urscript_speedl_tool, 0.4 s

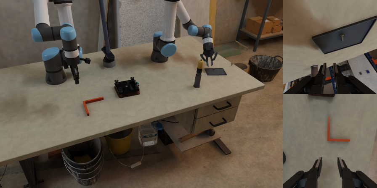R -371 754 1193, 0 100 0, 40 0 -91, 40. L 524 877 1624, 4 69 -72, 96 -23 -16, 18. Camera 1715, 1 59 81, 100 -1 0

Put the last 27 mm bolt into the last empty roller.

speedl(in_tool([0.000, 0.000, 0.000, 0.00, 0.00, 0.00]), a=5) # right
rq_move(136) # right
speedl(in_tool([0.125, 0.085, -0.014, -0.15, -0.13, -0.85]), a=5) # left
rq_move(201) # left
